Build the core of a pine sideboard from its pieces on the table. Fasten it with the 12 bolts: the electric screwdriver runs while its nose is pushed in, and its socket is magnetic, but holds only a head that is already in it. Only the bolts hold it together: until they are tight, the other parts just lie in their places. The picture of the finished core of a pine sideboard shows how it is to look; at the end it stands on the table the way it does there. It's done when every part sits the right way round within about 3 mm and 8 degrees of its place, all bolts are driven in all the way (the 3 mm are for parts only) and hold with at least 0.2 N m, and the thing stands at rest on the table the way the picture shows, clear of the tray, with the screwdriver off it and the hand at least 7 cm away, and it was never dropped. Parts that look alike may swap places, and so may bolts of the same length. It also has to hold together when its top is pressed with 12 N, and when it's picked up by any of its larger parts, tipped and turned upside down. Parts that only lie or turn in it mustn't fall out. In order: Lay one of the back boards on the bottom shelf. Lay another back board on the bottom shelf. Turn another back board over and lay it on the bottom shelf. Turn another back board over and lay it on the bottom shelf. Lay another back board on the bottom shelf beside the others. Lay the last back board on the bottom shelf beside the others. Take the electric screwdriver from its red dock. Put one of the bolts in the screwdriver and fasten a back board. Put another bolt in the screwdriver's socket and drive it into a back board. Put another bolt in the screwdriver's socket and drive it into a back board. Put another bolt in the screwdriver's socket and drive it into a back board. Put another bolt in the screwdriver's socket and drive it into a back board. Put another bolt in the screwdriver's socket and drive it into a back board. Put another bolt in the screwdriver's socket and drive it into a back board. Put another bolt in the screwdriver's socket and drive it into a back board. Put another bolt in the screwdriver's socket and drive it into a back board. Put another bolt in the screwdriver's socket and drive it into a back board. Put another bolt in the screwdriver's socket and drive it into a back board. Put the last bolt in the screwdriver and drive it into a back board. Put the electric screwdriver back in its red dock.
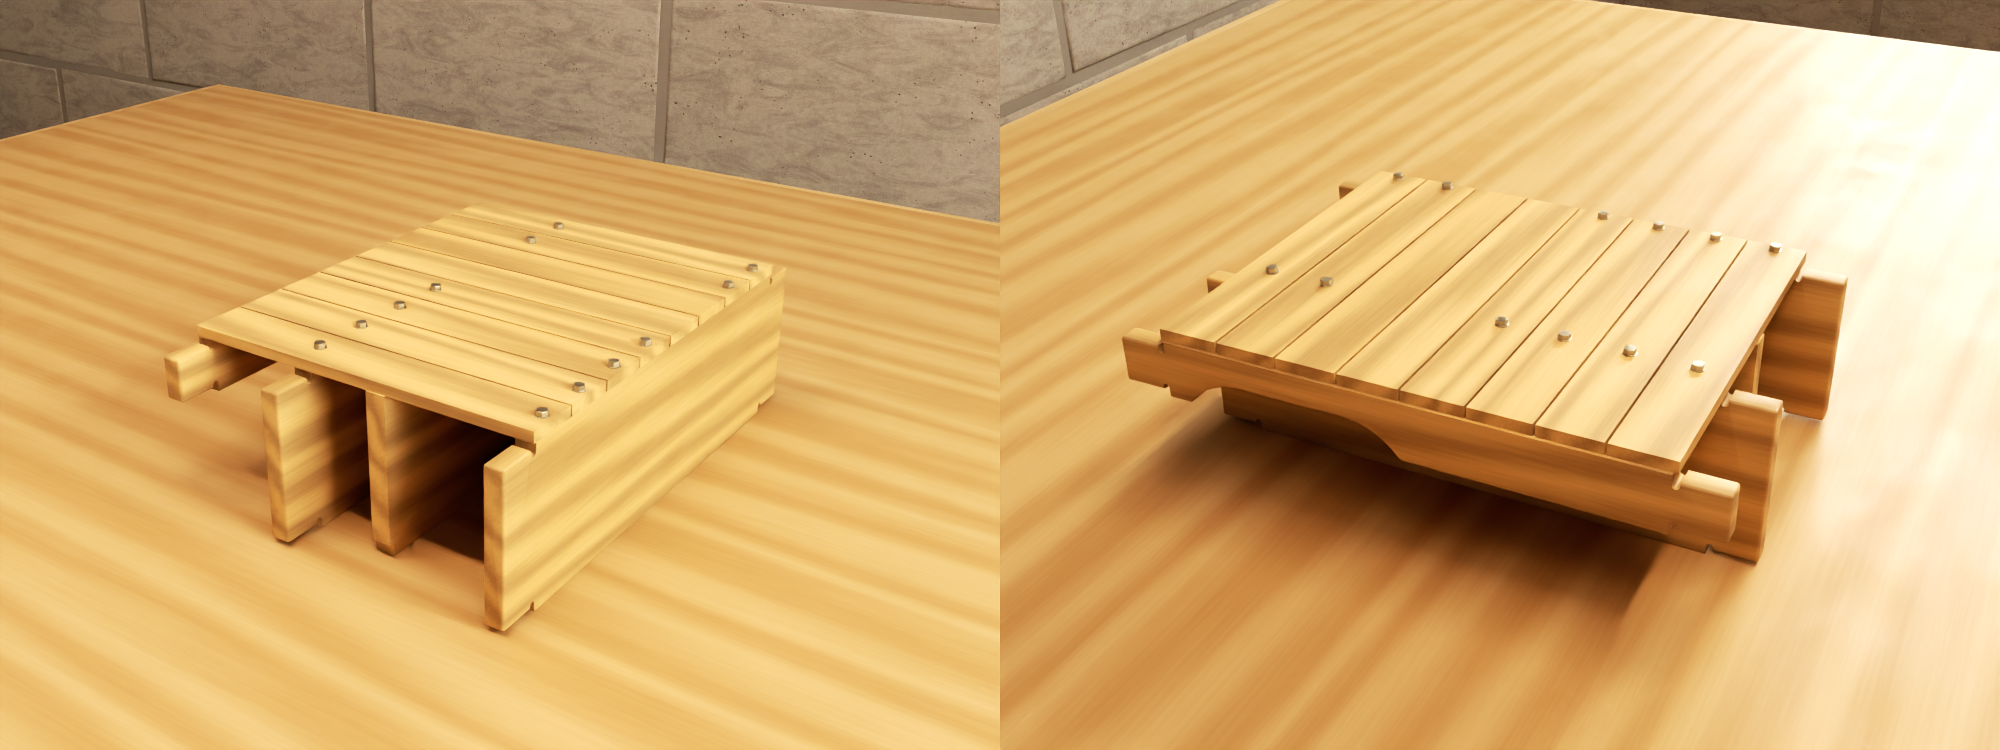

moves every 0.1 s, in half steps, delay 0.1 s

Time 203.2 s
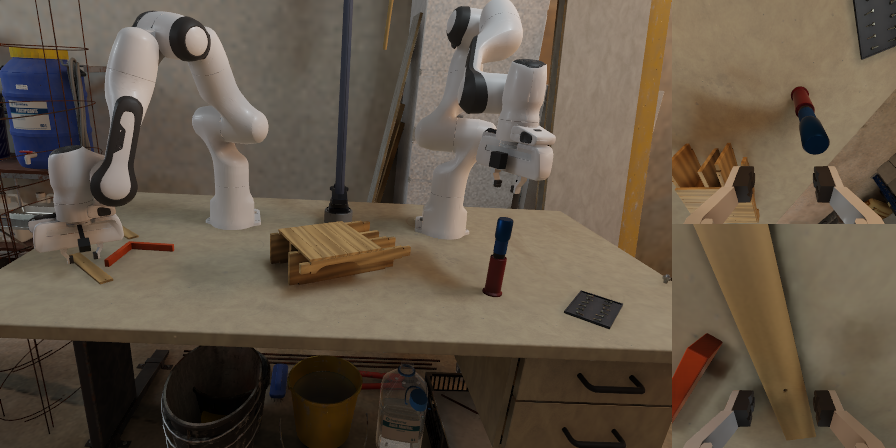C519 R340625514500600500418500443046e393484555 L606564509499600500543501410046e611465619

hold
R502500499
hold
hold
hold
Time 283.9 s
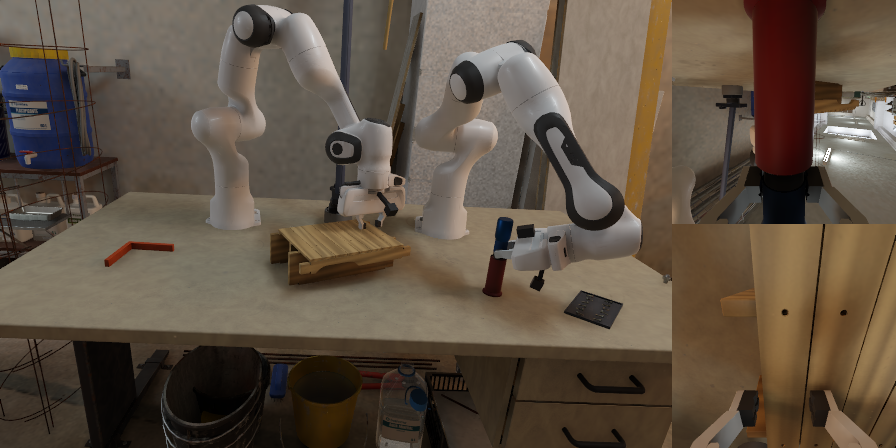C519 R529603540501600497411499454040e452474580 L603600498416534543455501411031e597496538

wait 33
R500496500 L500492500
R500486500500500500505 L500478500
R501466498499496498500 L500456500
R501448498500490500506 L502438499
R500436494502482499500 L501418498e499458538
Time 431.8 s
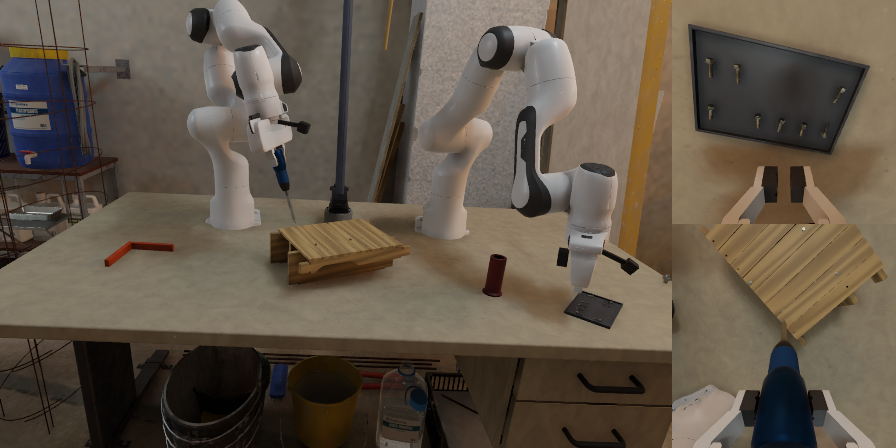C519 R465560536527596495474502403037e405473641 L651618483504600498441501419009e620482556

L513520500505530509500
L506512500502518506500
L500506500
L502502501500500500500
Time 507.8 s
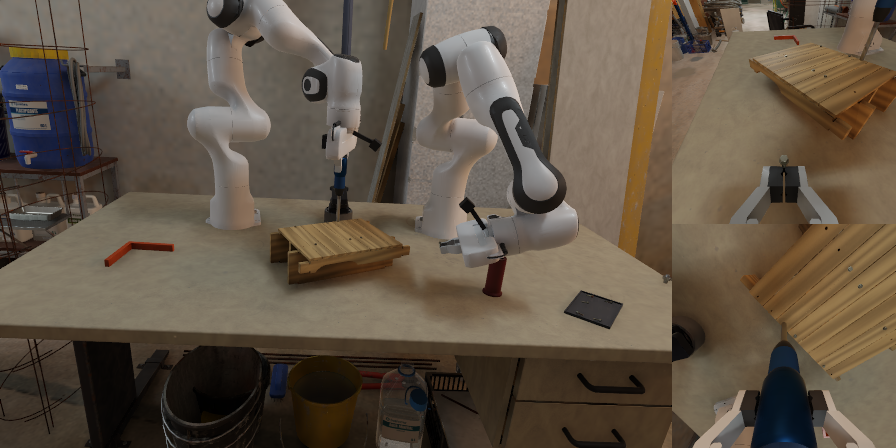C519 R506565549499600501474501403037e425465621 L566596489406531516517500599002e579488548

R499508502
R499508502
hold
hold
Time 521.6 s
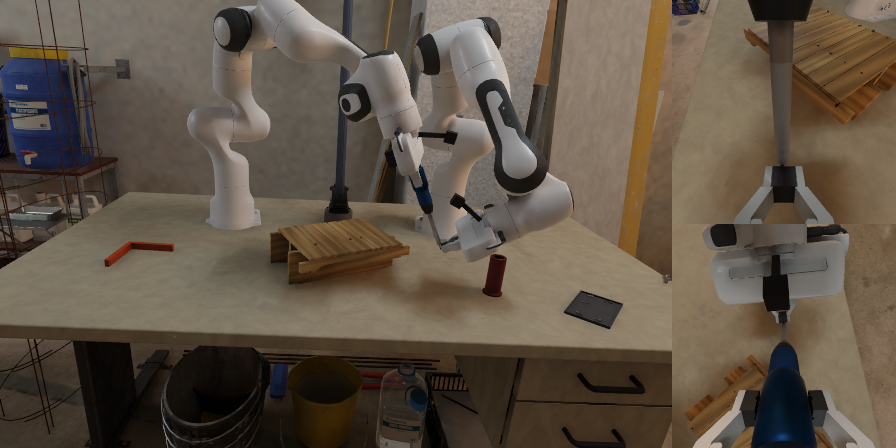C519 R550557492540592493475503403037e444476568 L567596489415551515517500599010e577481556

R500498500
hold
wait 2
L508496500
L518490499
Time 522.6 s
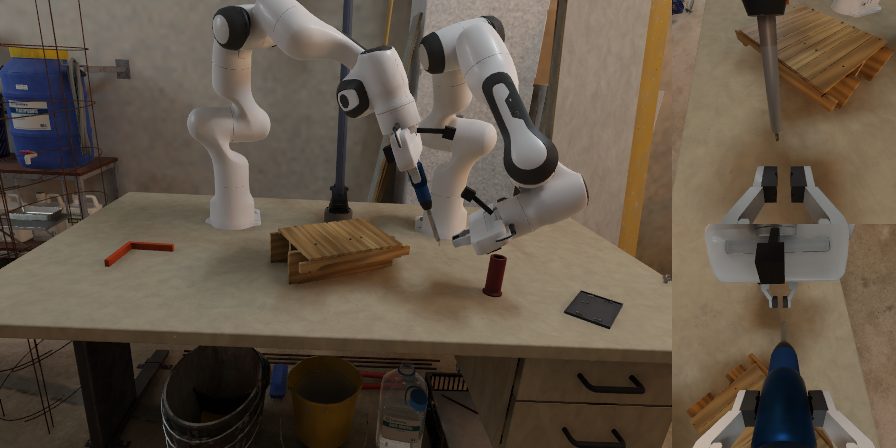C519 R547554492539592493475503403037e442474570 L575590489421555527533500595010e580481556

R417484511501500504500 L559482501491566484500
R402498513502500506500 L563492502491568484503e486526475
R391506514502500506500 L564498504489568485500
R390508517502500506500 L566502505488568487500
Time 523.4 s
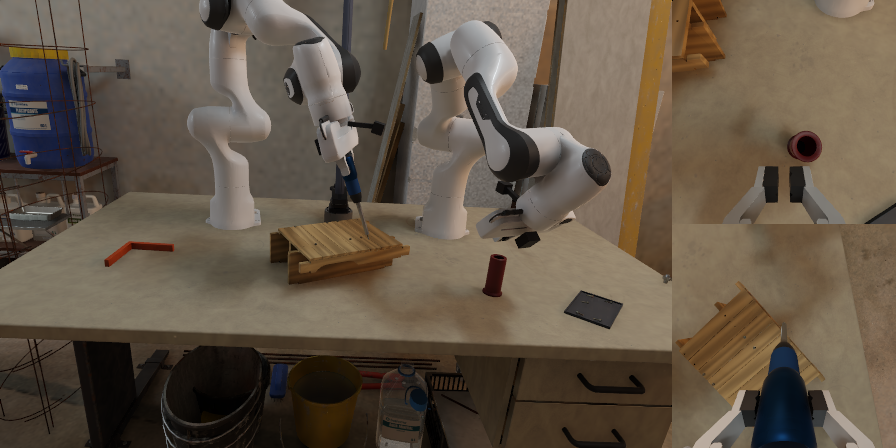C519 R504555498533594494475503403037e428464594 L603589490483576562597501525008e576486551

R390506515502500508500 L565514499480568496500
R392506516502500508500 L564514497479566498500
R402508513502502506500 L562518498480568502500
R416512513502502506500 L562518498480568504503
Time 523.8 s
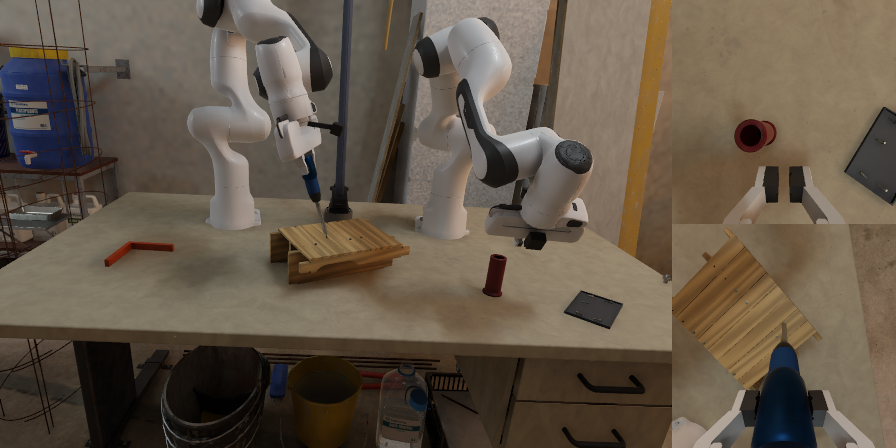C519 R481556501529595495475503403037e424463605 L617592489512585552597502475008e577481556

R442516509 L560520498481568506503e515476527
R466518504 L558520497481568508503
R486514502501500502500 L556522498483566512497
L558522497483566513500
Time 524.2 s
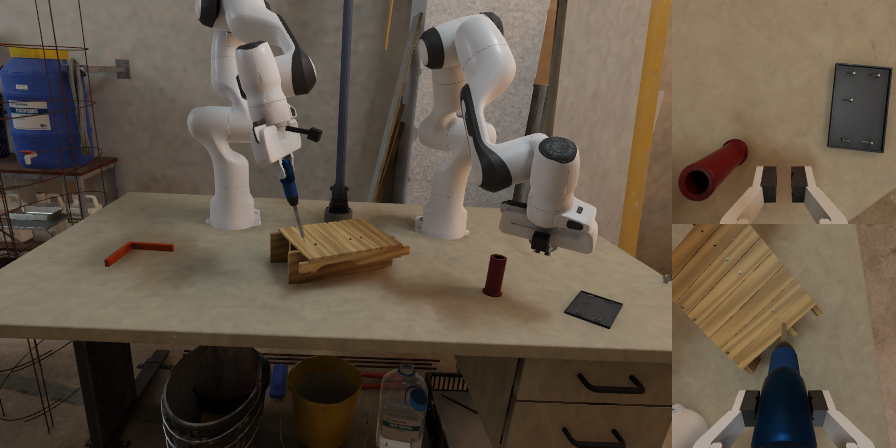C519 R473560502527596495474503403037e423463607 L630597489526591531573502432008e582477561

L556526498486566515500
L554528500488566516500
L554530500489566518500
L554532498491566519500
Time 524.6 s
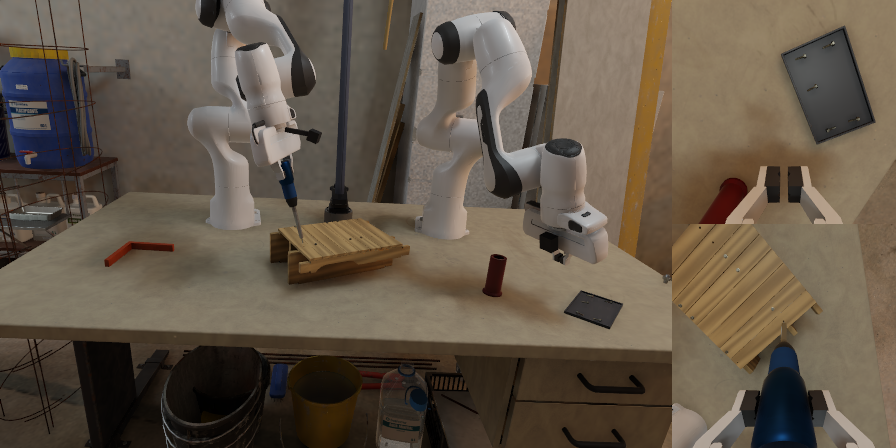C519 R473560502527596495474502403037e423463607 L642603488525596510531502405006e591475561

L552534499495566518500
L550536499498566520500
L544540499500566521500
L540544500502564520500
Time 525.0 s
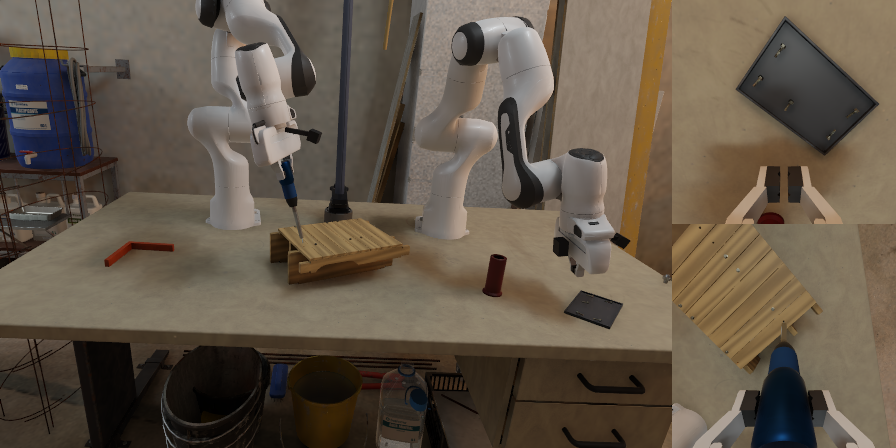C519 R473560502527596495474502403037e423463607 L652610488513599499482502402006e605478557

L527546500503560518500
L519544500505552515500e546526480
L510534499504538511500
L504522501502522508500
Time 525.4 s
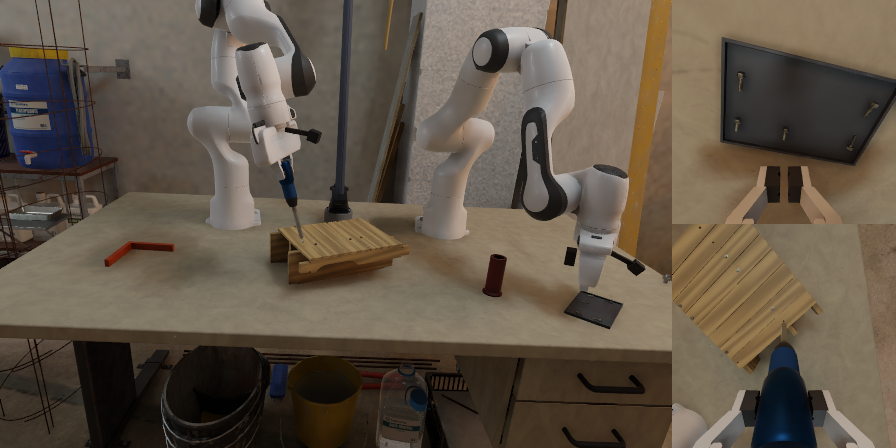C519 R473560502527596495474502403037e423463607 L657619488501600500446501416006e615483553

L500510500501510504500
hold
hold
hold
hold
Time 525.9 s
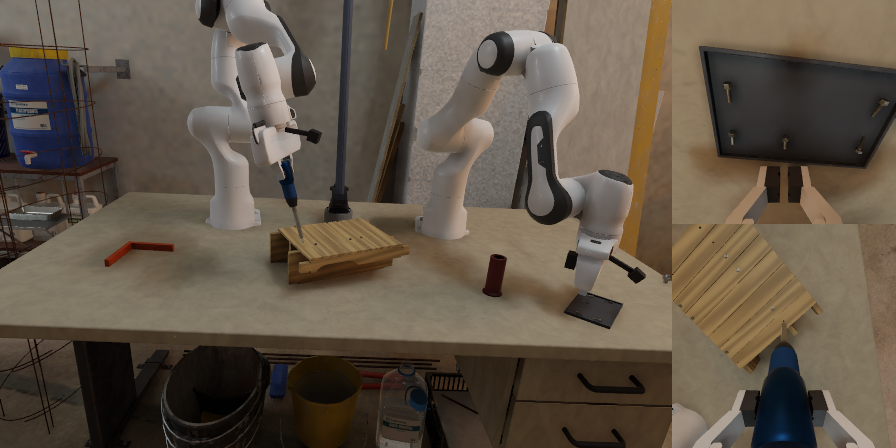C519 R473560502527596495474502403037e423463607 L657621488500600501442500419006e616484552

hold
hold
hold
hold
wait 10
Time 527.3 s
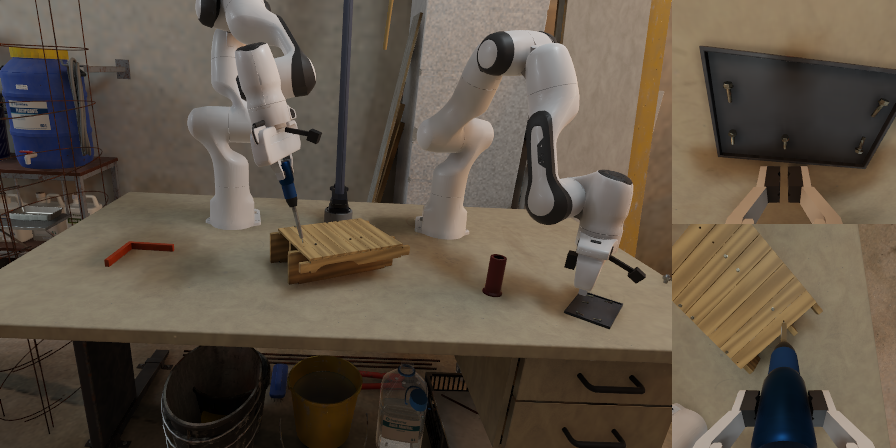C519 R473560502527596495474502403037e423463607 L657621488500600501442500419006e616484552

hold
hold
hold
hold
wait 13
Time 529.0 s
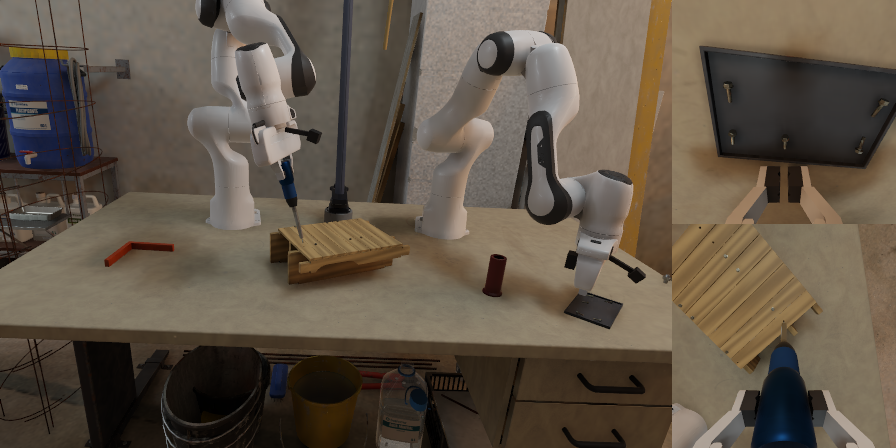C519 R473560502527596495474502403037e423463607 L657621488500600501442500419006e616484552

hold
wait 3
R500500500 L500504500
R504504499 L502510499
R504508499 L502518499
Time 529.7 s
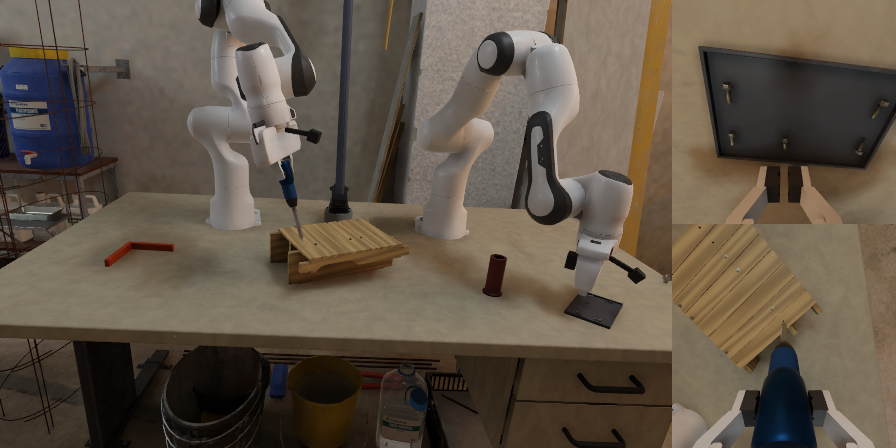C519 R473560502527596495474502403037e423463606 L657621488500600501442501419006e616484552

R504508501 L500520500
R502506501 L499518498
R502504501 L499512498
R498504501 L500510500
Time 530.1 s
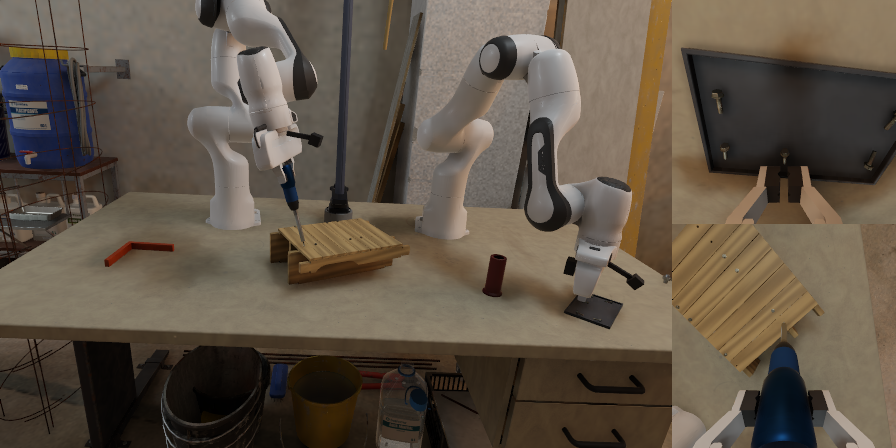C519 R474562502527596495474502403037e423463605 L657625487500600501442501419006e617487550

L500506500
R496502501 L500506500
R496502501 L500504500
R500500500502500506500 L500504500
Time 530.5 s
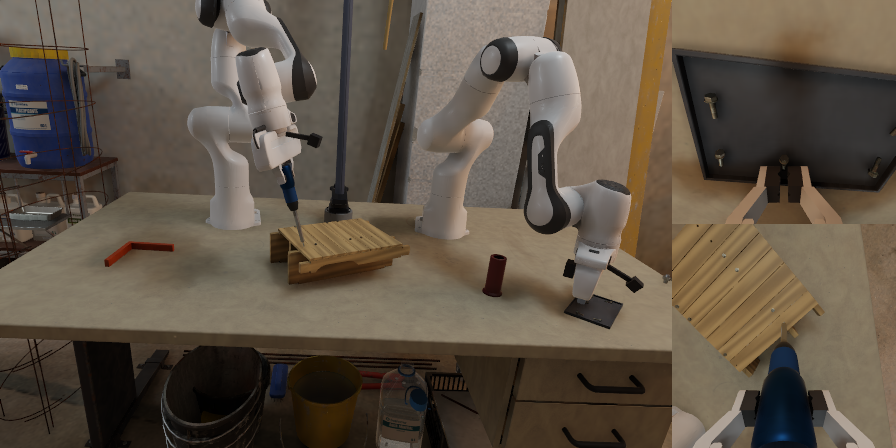C519 R473563502527596495474502403037e423463605 L657626487500600501442501419006e618488549

R510496499501500510500
R524496495501498518500 L500502500
R533494492503498524500
R538496493506500525500 L501502502
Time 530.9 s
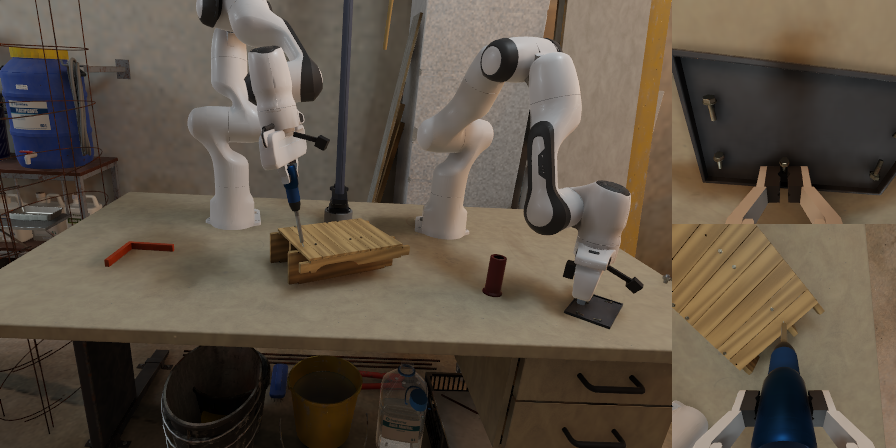C519 R478562501516599497474501403037e425463602 L657627487500600501442500419006e618488549

R538496493505500524500
R532498494504500520500 L500500500
R522500495502498514500
R512500498
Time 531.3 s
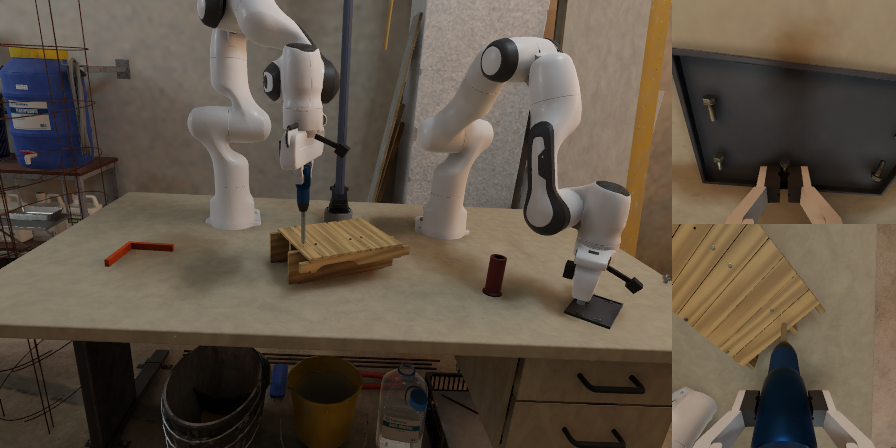C519 R484562500501600500474500403037e428464595 L657627487500600501442500419006e618488549

hold
hold
hold
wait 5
L500500500500502500494
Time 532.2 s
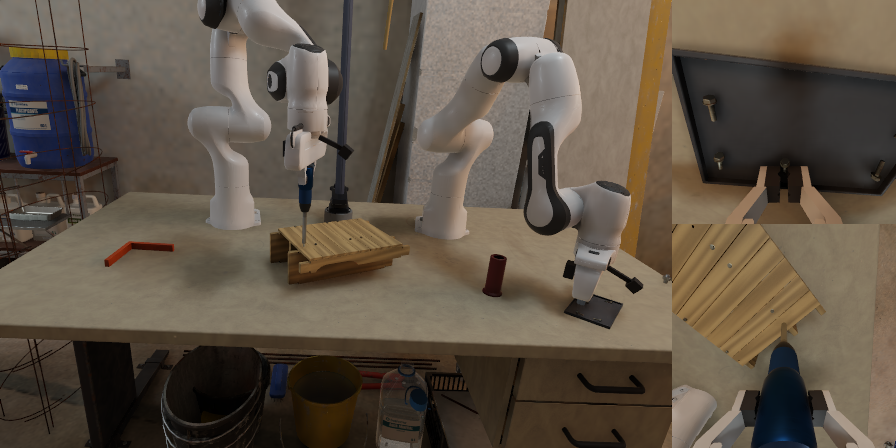C519 R485562500500600500475500403037e428464594 L657627487500600501442500419006e618488549

hold
L500500500500500500500
hold
hold
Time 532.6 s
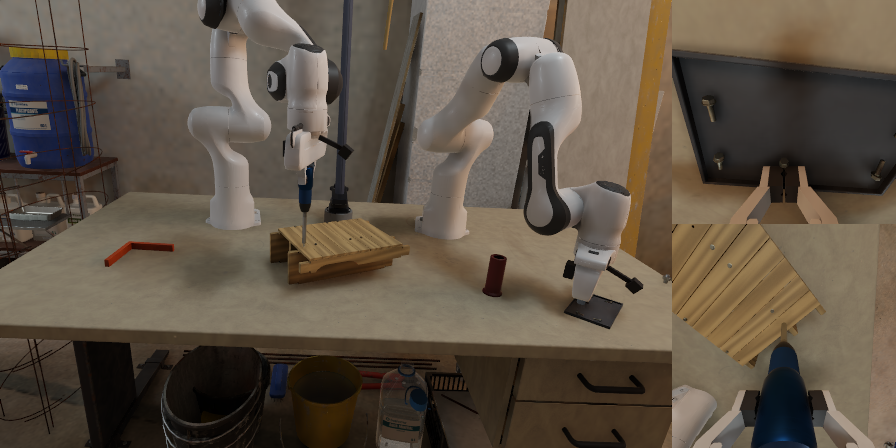C519 R485562500500600500475500403037e428464594 L657627487500600501442500419002e618488549

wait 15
R500502500 L500496500
R500504500 L500484500
R500508500 L498470501498492499500
R502508499 L494456500496476493500
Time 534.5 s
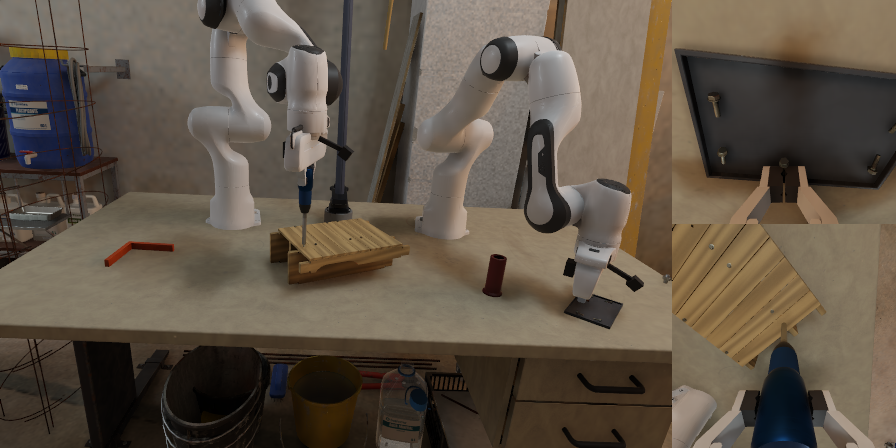C519 R485563500500600500475500403037e428464594 L657624488500600500443500418002e617486551

R502510501 L485450498494458487500
R501512502 L475448499492446481500
R501512502 L465450500493438477500e415474517
R500510500 L456454499497436476500
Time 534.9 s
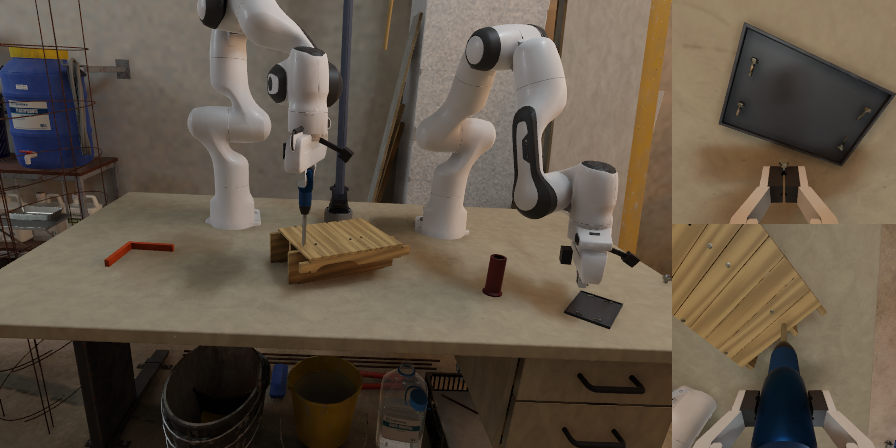C519 R485563500500600500475500403037e428464593 L652613488513599497479500402002e604479555

L449458499501436475500
L448464501503436476500
L444468502505436475500e410502515
R501510502 L442470503509436476500
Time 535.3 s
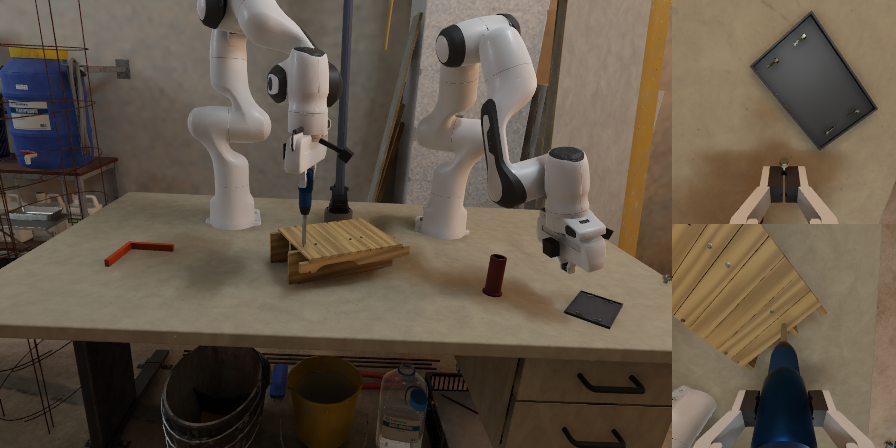C519 R485563500500600500475500403037e428464593 L641605488528596508527500404002e586477559

L438472502511436476500
R501510502 L439474504514436477500
L437476505517436480500
L436478503518434484500e453530483
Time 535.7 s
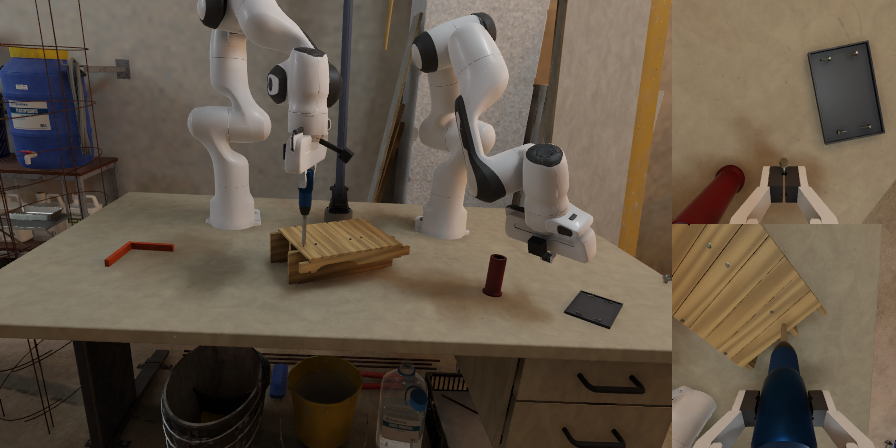C519 R485564500500600500475500403037e428464593 L628599489533589532569500428002e573480559

L434480501521434485500
R500510500 L434480501521436487500
L434482503524436490500
L432484504525434494500
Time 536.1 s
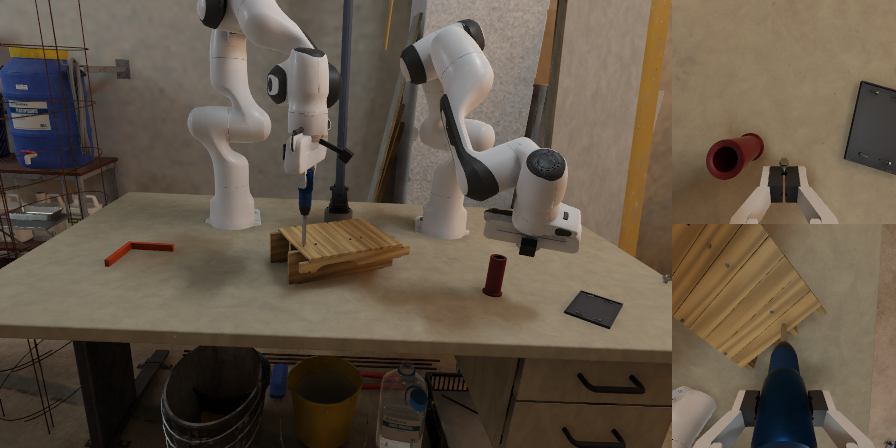C519 R485564500500600500475500403037e428464593 L614595490519580557595499469002e567487554

R501510502 L432486504525434499500e498540461
L432486504525434501500
L432486502526434503500
L431486500525432507500
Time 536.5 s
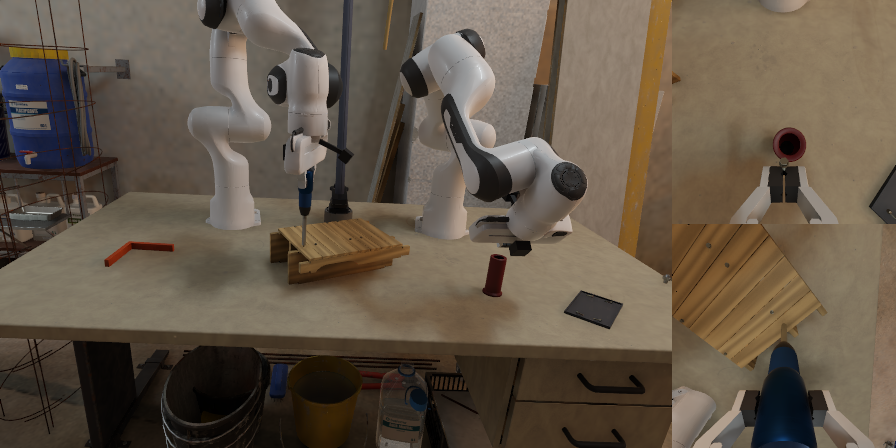C519 R485564500500600500475500403037e428464593 L600592491489568572599499517002e568494547

R500510500 L429488501522432512500
L429492501521434514500e519506488
L430492498521434514500
L432496498519432515500
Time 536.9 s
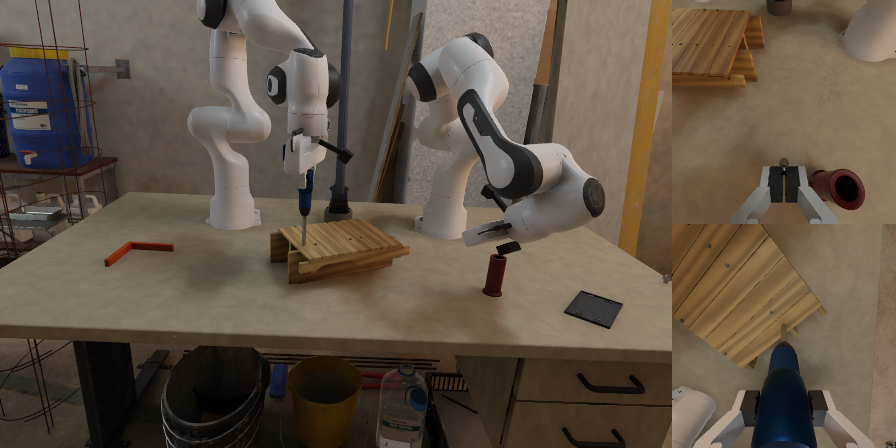C519 R485564500500600500475500403037e428464593 L584590491449554567579499561002e572495544

L432500498516432518500
L432506496513432521500
R500510500 L440514495510436520500e503482516
L455524495508442519500
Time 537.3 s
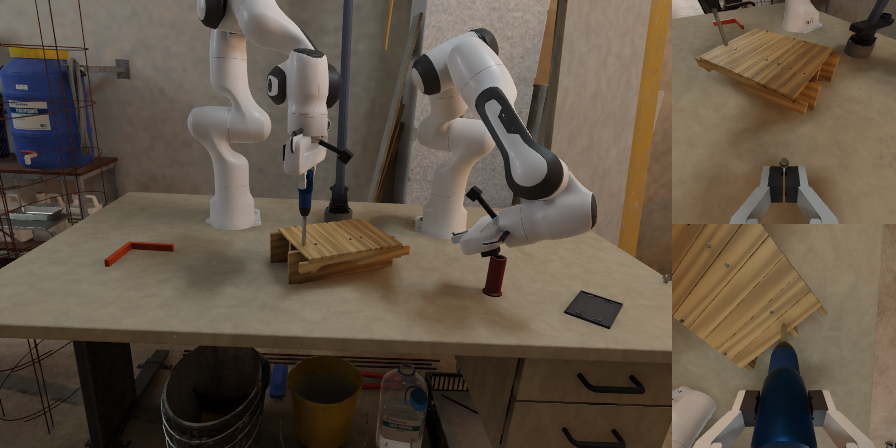C519 R485564500500600500475500403037e428464593 L570591490417539539542499591002e574490547

L470528497505454515500
R501510502 L487524498501468510500
L496516499500482506500
L502508499501492502500
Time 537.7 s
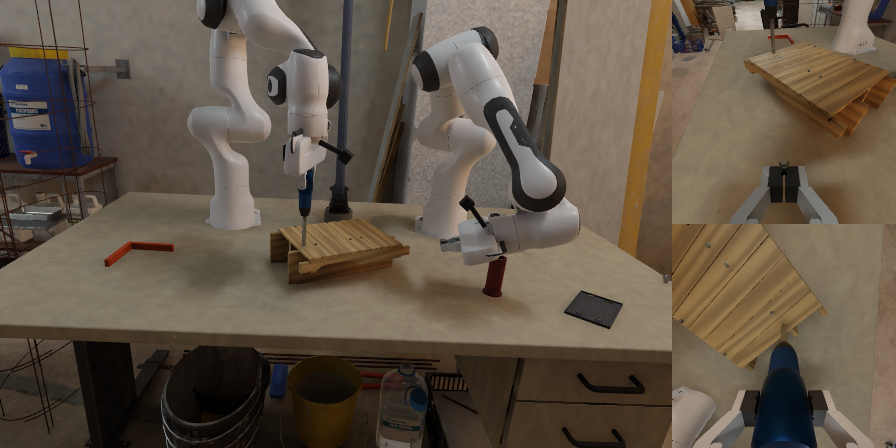C519 R485564500500600500475500403037e428464593 L566596490407531518518500598002e575490547

hold
hold
hold
hold
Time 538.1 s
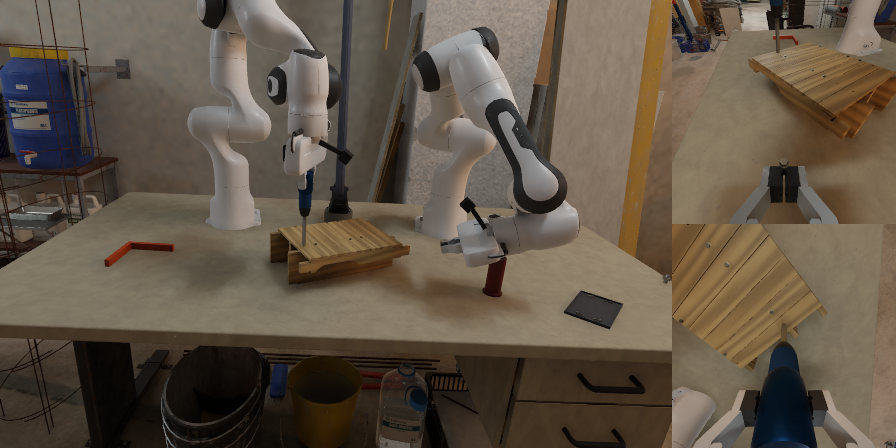C519 R485564500500600500475500403037e428464593 L566596490406531517517499598002e575490547

R500510500
hold
hold
hold
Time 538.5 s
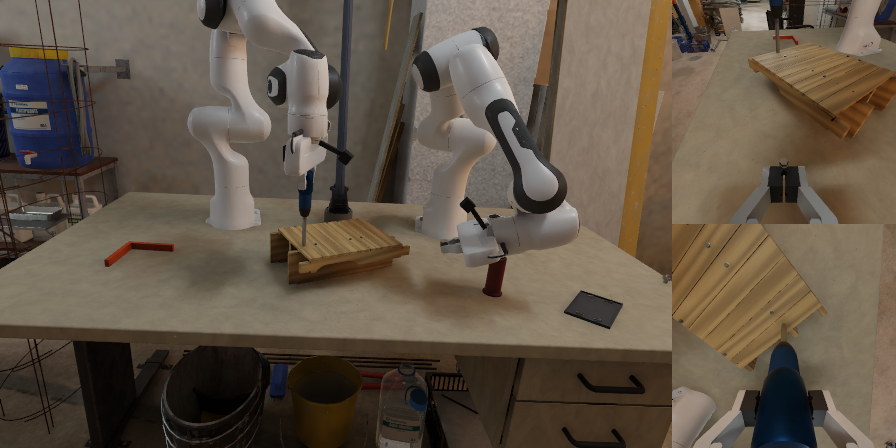C519 R485565500500600500475500403037e428464593 L566596490406531517518499598002e575490547

hold
hold
hold
hold
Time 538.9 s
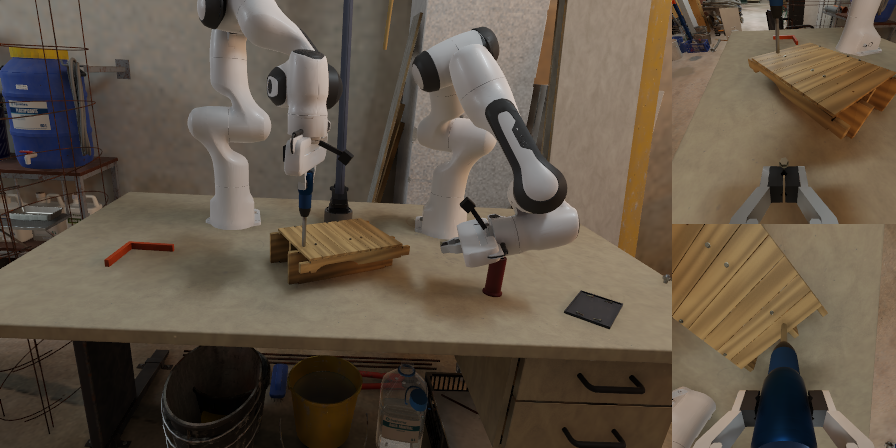C519 R485565500500600500475500403037e428464593 L566596490406531517518499598002e575490547

hold
hold
hold
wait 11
R498502494505500496500
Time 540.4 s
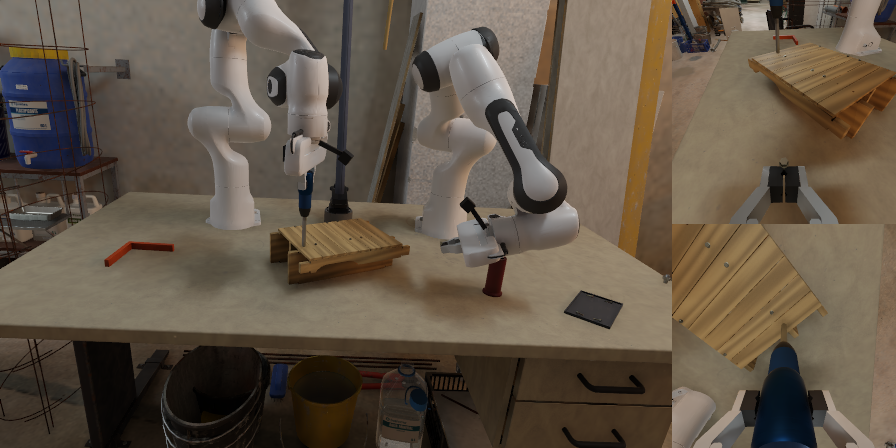C519 R485565500500600500475500403037e428464593 L566596490406531517518499598002e575490547

R495496485511500495500
R491502469523500493500
R489506457531500491500
R487510450536502489500
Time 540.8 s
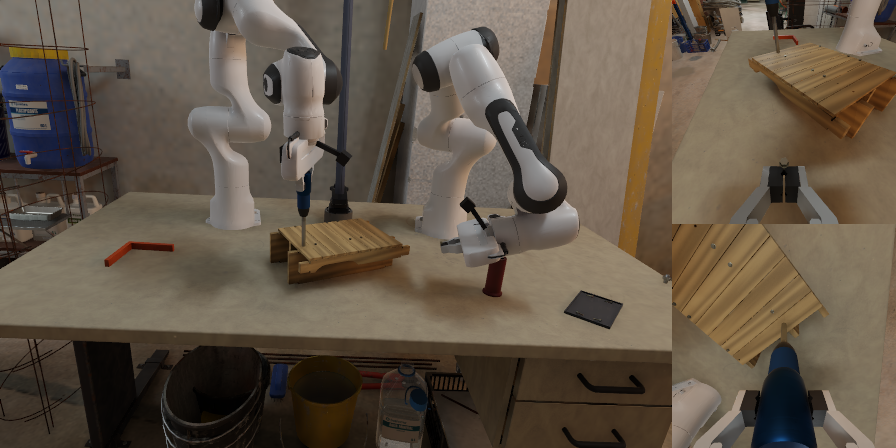C519 R483564494504599516475517405037e428466582 L566596490406531517517499598002e575490547

R487512452533502490500
R490512461526502490500
R491508471519500492500
R497494484509500495500
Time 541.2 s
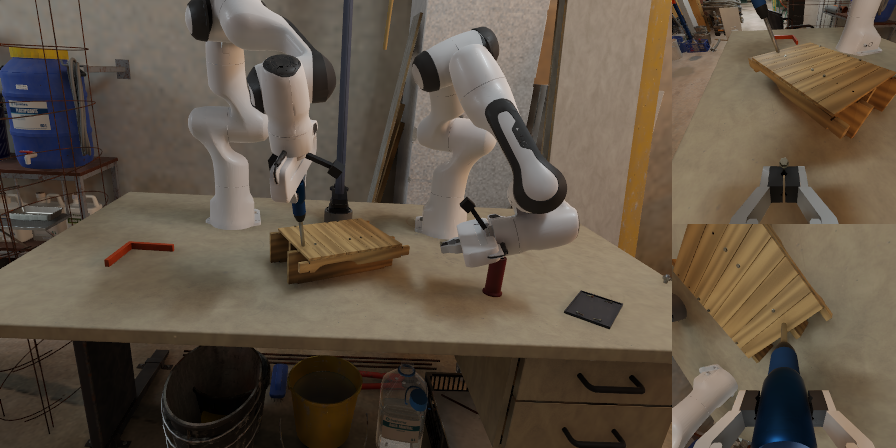C519 R481566486509592538477539411037e427473566 L566596490406531517517499598002e575490547

R502480493
R515460500495502497500
R532452503493502496500
R562456506487502491500
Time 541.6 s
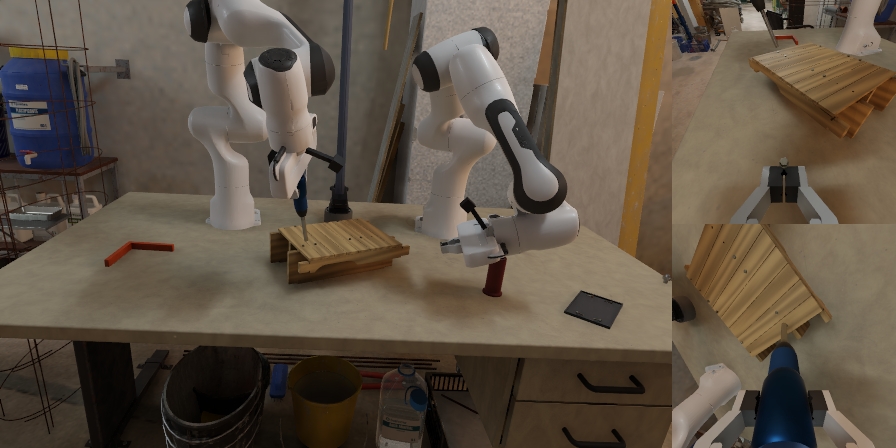C519 R484560485512593535477537410037e427472568 L566596490406531517517499598002e575490547

R588470509484502488500
R599480509481504487500
R602484511479504487500
R602486513479504487500
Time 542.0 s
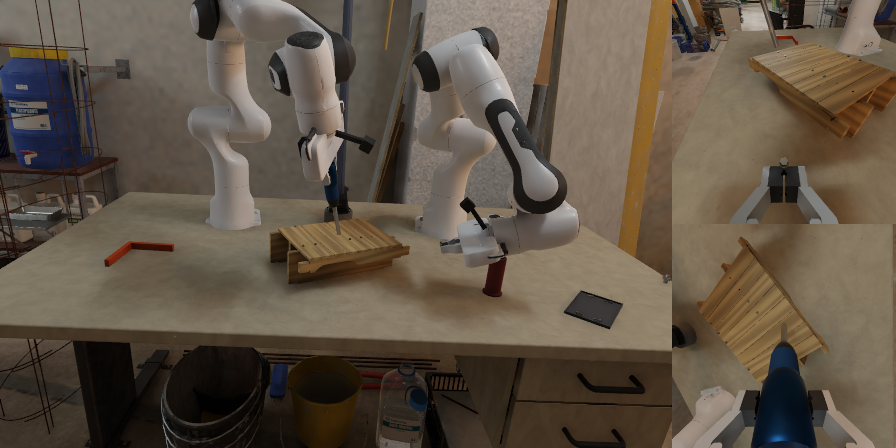C519 R504555487521595523477527407037e431470572 L566596490406531517518499598002e575490547

R604486512479504487500
R603486510481504485500
R602486511481502485500
R602486511481504485500
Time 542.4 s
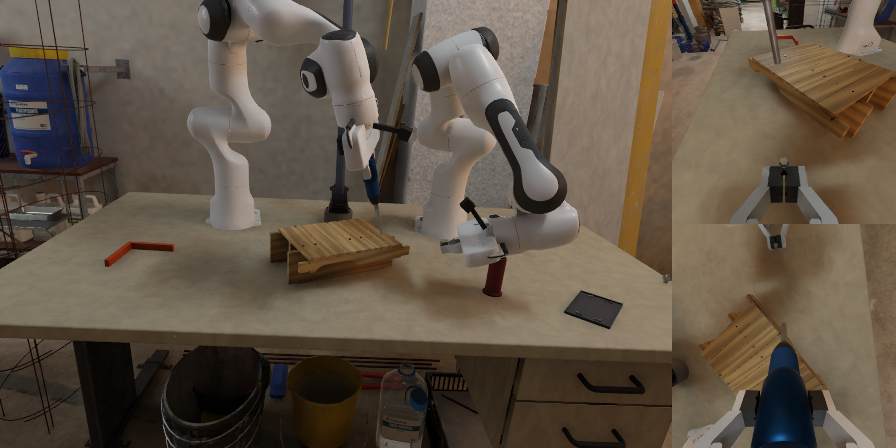C519 R526552490530595508477516404037e435471572 L566596490406531517518499598002e575490547

R600486511479504487500
R588490509482502489500
R576496508486502488500
R549506504489502491500
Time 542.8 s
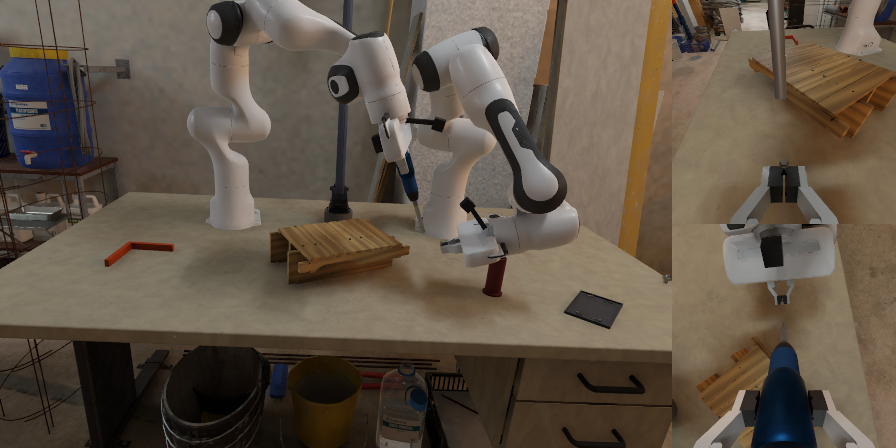C519 R545550492538592496475506403037e440473570 L566596490406531517518499598002e575490547

R524512503
R506510500497500497500
R502504499
hold
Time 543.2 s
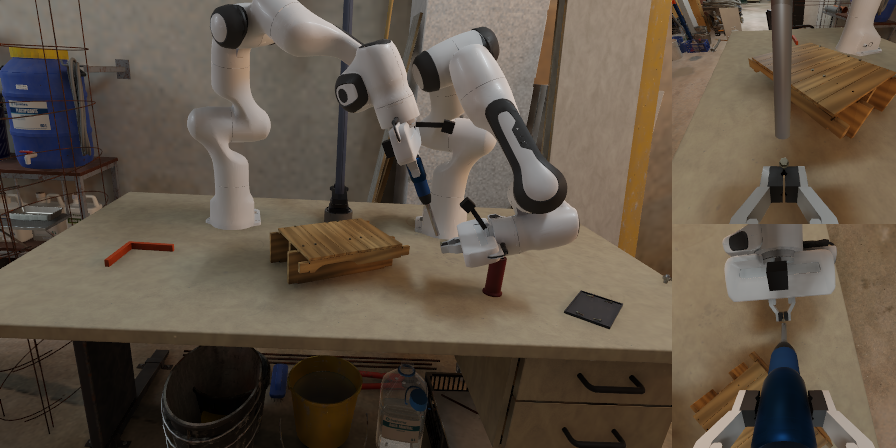C519 R548552493541591493475504403037e441474569 L566596490406531517517499598002e575490547

hold
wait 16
R500504500
R502512499
R504518501
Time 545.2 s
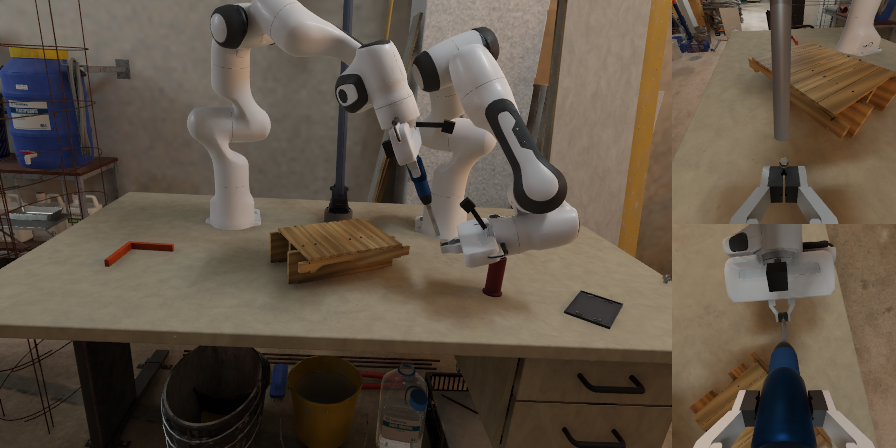C519 R548553492540591493475503403037e441475569 L566596490406531517518499598002e575490547

R506518500
R506514500
R504510501
R504504501
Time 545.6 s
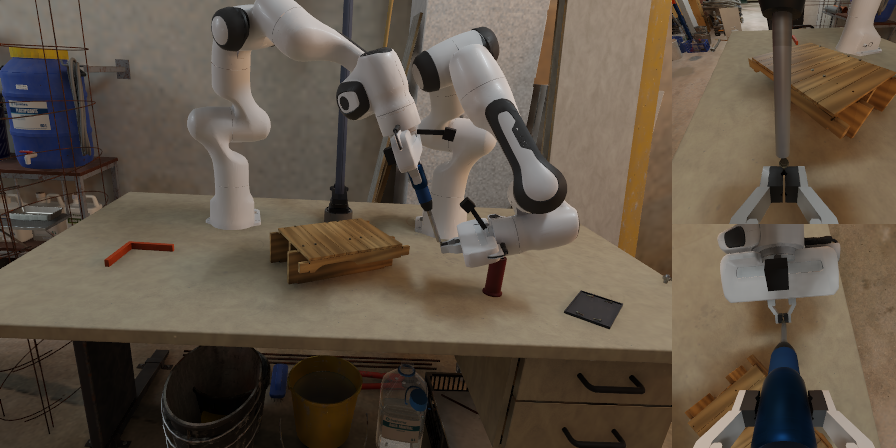C519 R550557492540591493475504403037e442476567 L566596490406531517517499598002e575490547

R504502501
R504502499
R506500498
hold
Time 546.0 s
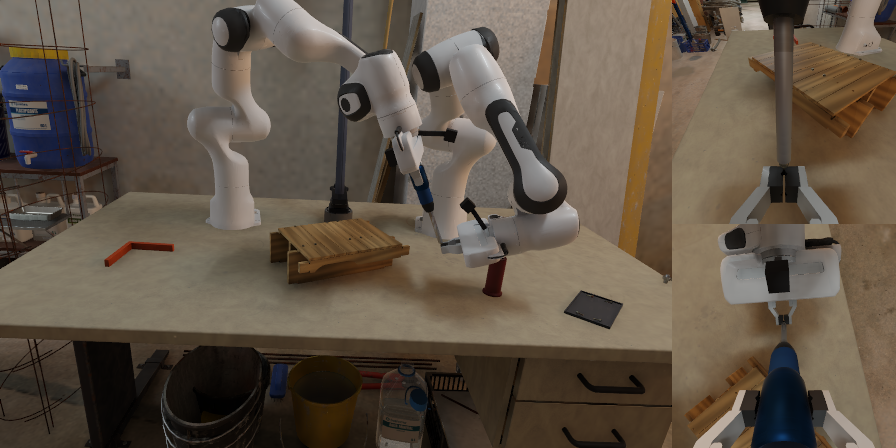C519 R550557492541591493475504403037e443476567 L566596490406531517517499598002e575490547

R506500498
R504502499 L498498499498500494500
R502504499 L499498498497500484500
R502506499 L500496500495500478500
